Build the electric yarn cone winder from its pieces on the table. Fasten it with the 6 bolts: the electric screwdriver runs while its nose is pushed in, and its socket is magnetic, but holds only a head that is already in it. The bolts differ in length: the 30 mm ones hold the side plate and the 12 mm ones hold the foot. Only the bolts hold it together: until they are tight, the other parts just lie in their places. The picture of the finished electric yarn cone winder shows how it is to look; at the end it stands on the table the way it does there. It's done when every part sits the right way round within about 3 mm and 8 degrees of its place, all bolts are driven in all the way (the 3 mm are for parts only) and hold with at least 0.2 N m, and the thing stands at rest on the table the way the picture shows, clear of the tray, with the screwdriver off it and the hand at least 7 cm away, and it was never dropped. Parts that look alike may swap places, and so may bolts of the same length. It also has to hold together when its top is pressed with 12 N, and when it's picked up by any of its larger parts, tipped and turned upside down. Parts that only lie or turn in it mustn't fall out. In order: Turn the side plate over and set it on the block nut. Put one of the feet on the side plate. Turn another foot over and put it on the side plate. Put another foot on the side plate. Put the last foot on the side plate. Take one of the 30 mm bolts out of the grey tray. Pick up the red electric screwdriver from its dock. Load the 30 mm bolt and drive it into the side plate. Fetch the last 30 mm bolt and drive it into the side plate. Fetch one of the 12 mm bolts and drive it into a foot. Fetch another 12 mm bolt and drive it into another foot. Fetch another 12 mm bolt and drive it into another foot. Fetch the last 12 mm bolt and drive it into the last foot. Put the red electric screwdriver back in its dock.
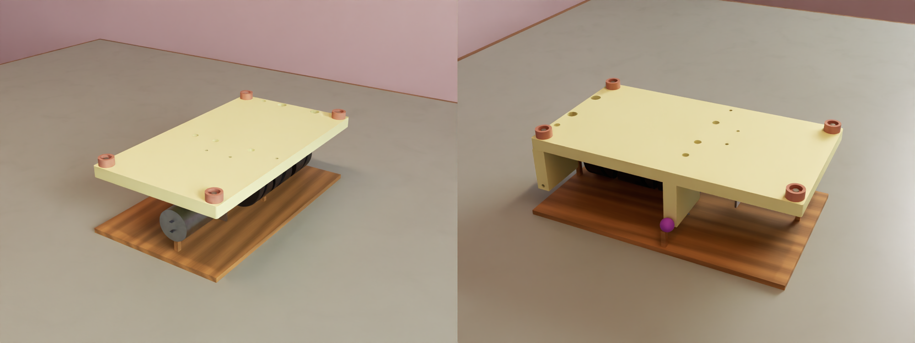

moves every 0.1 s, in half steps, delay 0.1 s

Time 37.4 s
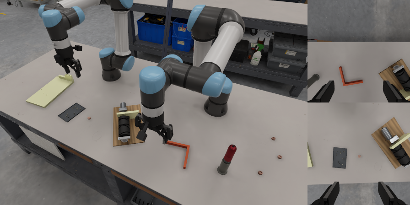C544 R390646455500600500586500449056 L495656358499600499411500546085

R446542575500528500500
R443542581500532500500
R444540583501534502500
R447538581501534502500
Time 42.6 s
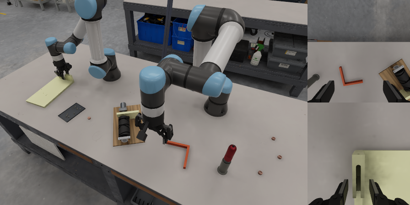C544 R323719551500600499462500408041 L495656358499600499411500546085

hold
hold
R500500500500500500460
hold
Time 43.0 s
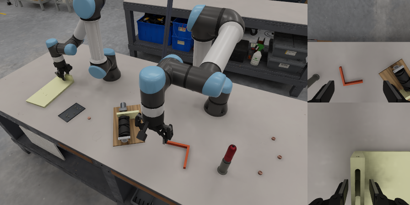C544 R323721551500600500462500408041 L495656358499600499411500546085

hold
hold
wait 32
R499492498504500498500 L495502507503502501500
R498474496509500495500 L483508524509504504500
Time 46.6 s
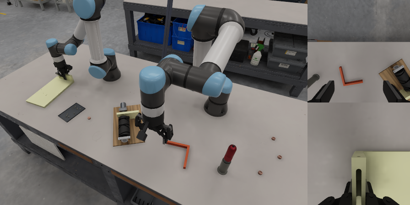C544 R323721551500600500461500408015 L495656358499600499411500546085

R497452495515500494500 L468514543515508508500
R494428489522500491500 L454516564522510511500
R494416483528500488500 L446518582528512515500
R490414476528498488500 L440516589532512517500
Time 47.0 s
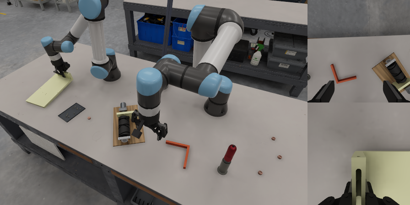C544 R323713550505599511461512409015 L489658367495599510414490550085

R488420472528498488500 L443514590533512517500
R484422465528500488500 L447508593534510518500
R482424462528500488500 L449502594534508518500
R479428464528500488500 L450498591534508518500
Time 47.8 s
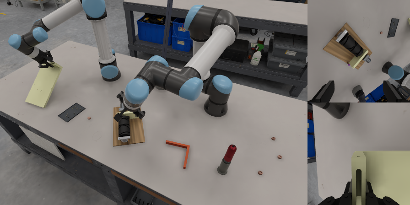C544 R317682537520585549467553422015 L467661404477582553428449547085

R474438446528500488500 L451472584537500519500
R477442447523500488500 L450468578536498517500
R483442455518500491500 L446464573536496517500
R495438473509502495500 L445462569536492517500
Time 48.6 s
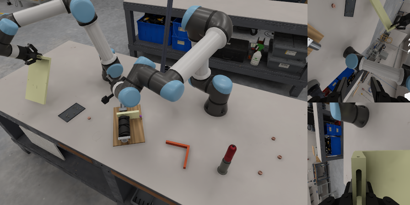C544 R315654518530564571475577441015 L443647439457536583444417507045

R569454451497498499500 L446468544533482512500
R576456447 L443472538532480510500
R576460447496498500500 L444474531531478507500
R580464445496498502500 L441480526530474505500
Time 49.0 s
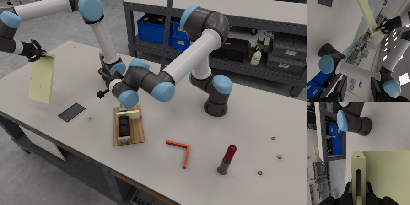C544 R328645509528564572477577441015 L433641448447515583451414484045

R582466446496498502500 L441486521529472503500
R582466446497498499500 L444496513525470501500
R585464443497498499500 L445502506521468498500
R584464441 L451510501520466494500
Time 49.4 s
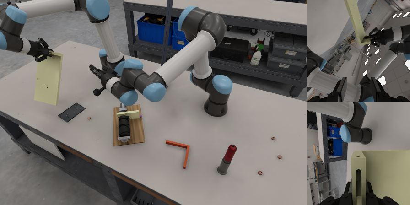C544 R349637496526564573478577440015 L419638454430495571460420455045

R583464439496498500500 L454520499516466492500
R581466440 L457530495512464489500
R584464441 L459538490511464487500
R583464443498500501500 L465544489509466486500
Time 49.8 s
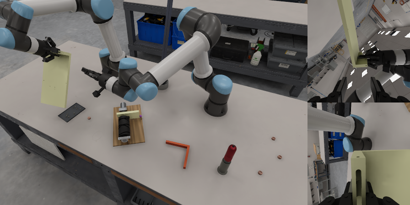C544 R367630483524564573480577439015 L409642453415492552469429437045

R574468451498498501500 L474546489506470486500
R551476464 L483538493503478487500
R531484477 L491526496500484491500
R512492489 L496510497500492496500
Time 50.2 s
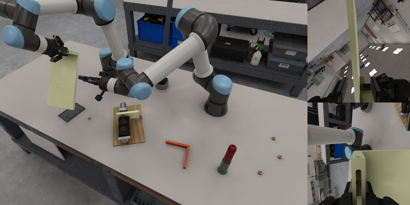C544 R382624473523564574480577440015 L403651451406498533476435428045

L499502498
hold
R497496499494500501500
hold
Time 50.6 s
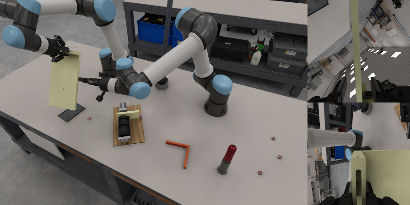C544 R384624472524563574480578440015 L403652451405500530477436427045

R499496498
hold
R499496498496500502500
R499496498
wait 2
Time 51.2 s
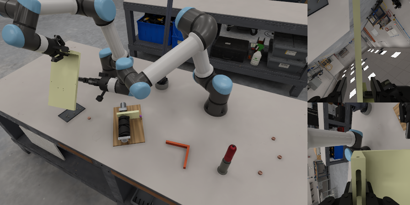C544 R384623472524564573480577439015 L403652451404500530477436427045

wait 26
L498500501
L488500506
L473500509501500497500
L460498514
L454498515503500496500
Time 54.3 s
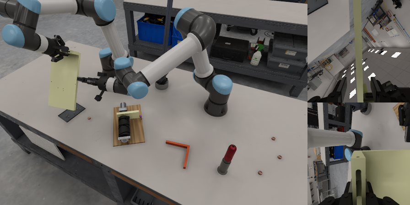C544 R384623472524564573480577439015 L400652452405501530477436427045

L455498514503500496500
L455498514503500496500
L462500513
L472500510
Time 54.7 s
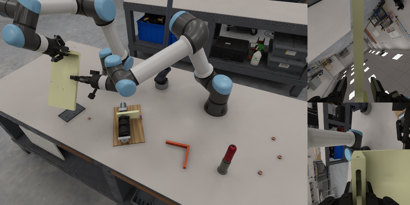C544 R384623472523564573480577439015 L391652455405502530475438426045

L478500509
L480500506
L488502504
hold
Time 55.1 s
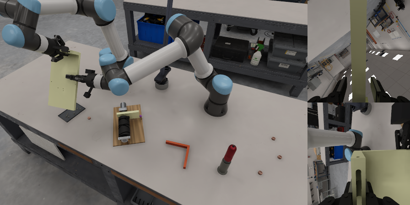C544 R384623472524564573480577439015 L384652457405503530475438426045

hold
L500500500502500499460
L500500500500500500460
L500500500500500500460
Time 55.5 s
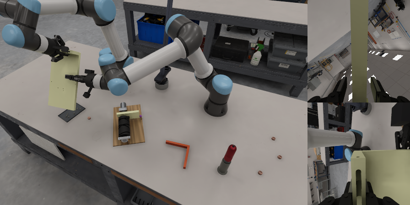C544 R384623472524564573480577439015 L384652457405503530475439425042

L500500500500500500485
R500498500
hold
L500498500
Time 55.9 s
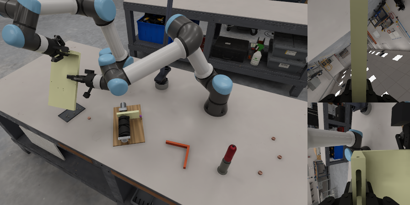C544 R384624472524564573480577439015 L384652457405503530475439425013

R501498497496500502500
hold
hold
hold
hold
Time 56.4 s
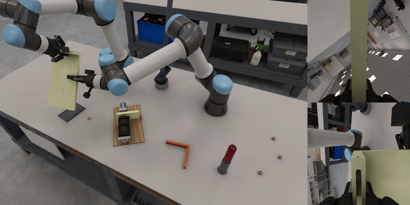C544 R384624472523565573480576439015 L384652457405503530475438425013

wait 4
R500500504493500504500 L498498501496500500500
R500506518485500506500 L496498502488500504500
R501512529476500510500 L495496503481500507500
R503518532472500515500 L493496499475500513500
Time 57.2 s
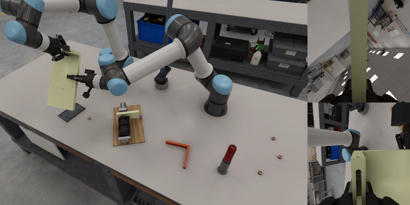C544 R384625474523568570479573435015 L383652458405503530476435428013

R501520529470500516500 L492496497475500513500
R500516522475500513500 L493494499480500510500
R498510514484500508500 L496494500489500506500
R499504507492500506500 L499494498497500504500
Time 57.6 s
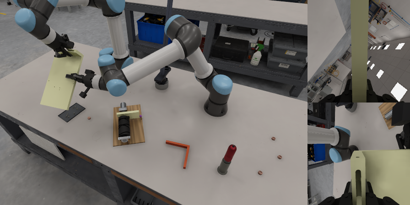C544 R384629480516583554473556422015 L382652458405501530482419444013

hold
hold
hold
hold
L501496497
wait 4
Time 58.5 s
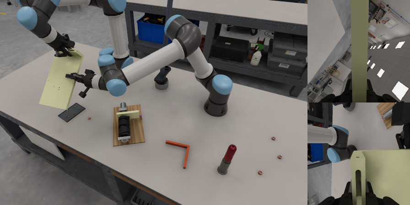C544 R384629480515584553473555421015 L382652458405501530482418445013

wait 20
R499502503503500501519 L499494498
hold
hold
hold
hold
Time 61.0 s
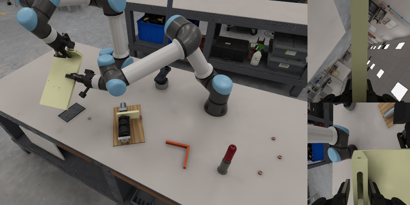C544 R384629481515583554473556422034 L382652458405501530482420444013

R499490494
R498478488
R494470480
R493464477
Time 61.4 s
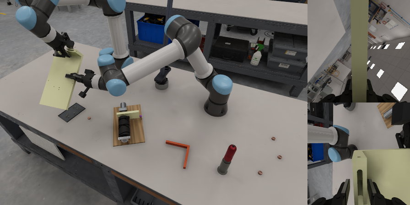C544 R384627479515583554472556422034 L382652458405501530482419444013

R492460472 L500496500500500504500
R492458472
R495462482 L500498500499500503500
R502464495 L500496500
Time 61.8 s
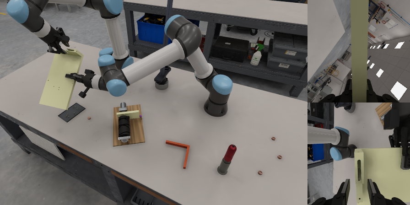C544 R383620474515583553472555421034 L382652458405500530482419443013

R513470516 L504498503500500496500
R525476539 L507500505500500487500
R533480559 L512504505501498477500
R533484568 L515506503503498471500
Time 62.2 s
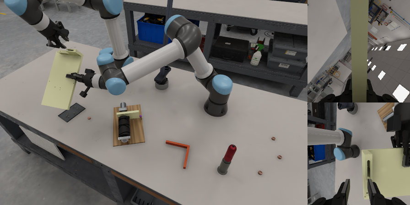C544 R385612477515583554472556422034 L383652458405506530478420444013

R528488558 L519506506504498469500
R521492541 L521506510505498466500
R511496521 L521506510507496465500
L522508509508496467500
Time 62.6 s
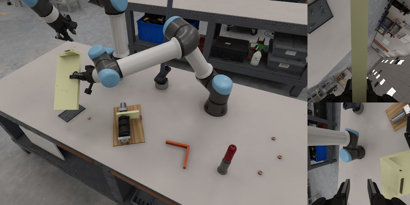C544 R391609488515583554472556422034 L386654459408526528462429441013

L525510510508494467500
L527508509508492467500
L529506508510490468500
R500500500 L531504507511488469500
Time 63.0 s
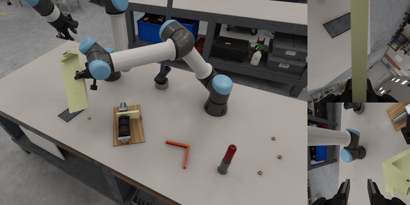C544 R391609490515583554472556422034 L392657461418552525446447434013

L535502507512484471500
L541500506513480473500
L544498502517478476500
L544494498519476479500
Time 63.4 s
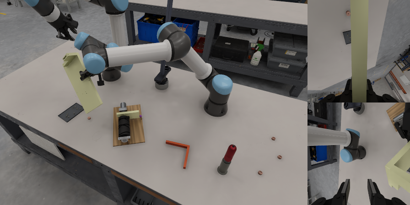C544 R391609490515583554472556422034 L400658463430568521445467423013

L546492490519474485500
L549488486518472491500
L549482481520470494500
L543476478521468496500
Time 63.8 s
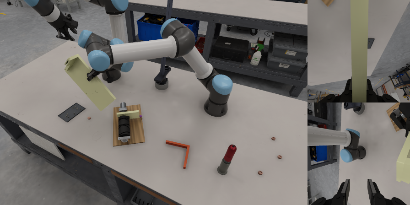C544 R391609490515583554472556422034 L410658461434573518459485410013

L539474475521468496500
L537474476520470499500
L536476474520470499500
L535480475520470499500
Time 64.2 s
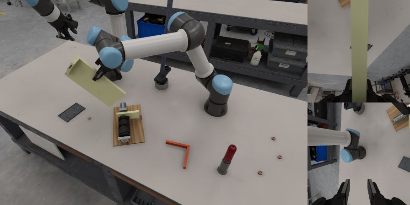C544 R391609490515583554472556422034 L418653456432572514482502402013

L536482474521470498500
L538482474521470498500
L539488475519470497500
L542496476520470499500
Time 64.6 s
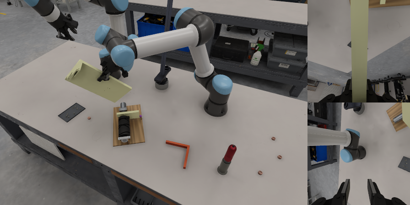C544 R391609490515583554472556422034 L425650451430571510502516401013

L542504476521470501500
L538508478522470502500
L537512481522472507500
L535516484521474510500
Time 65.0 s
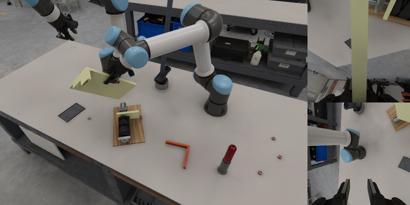C544 R391609490515583554472556422034 L434651446428569505525532409013

L533520485521474514500
L531522486520476517500
L531524486521478519500
L528524490522480520500
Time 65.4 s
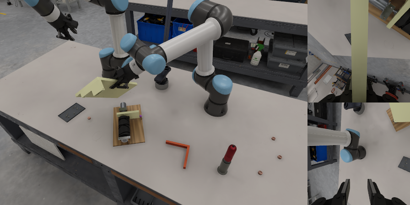C544 R391609490515583554472556422034 L441656442420560499540552424013

L527524491521480523500
L525524492521482523500
L525526492522484525500
L524526494522484525500
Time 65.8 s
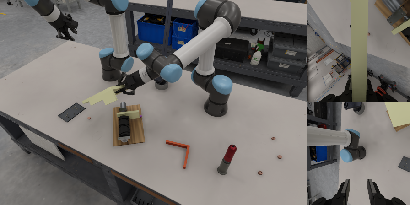C544 R391609490515583554472556422034 L447663440411546495539570441013

L521526493523486527500
L520526492523488527500
L522528491523490527500
L523530493523490527500
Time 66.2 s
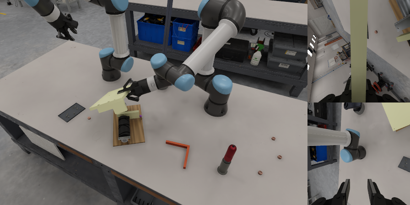C544 R391609490515583554472556422034 L452669438404528492529586459013

L524532494525490527500
L526534493525492527500
L525538492526494525500
L523544493530494523500
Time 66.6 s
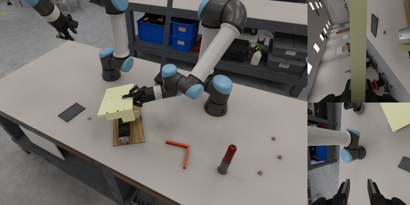C544 R391609490515583554472556422034 L456675437401513489515596476013

L522552495528494519500
L521554496524496512500
L512552498515498508500
L504542498
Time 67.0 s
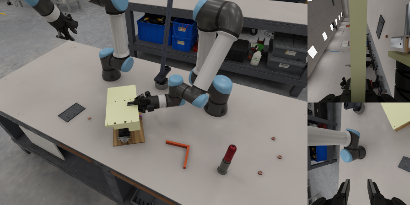C544 R391609490515583554472556422034 L462688436401501486501600499013

L502526499501500502500
hold
L500498500
hold
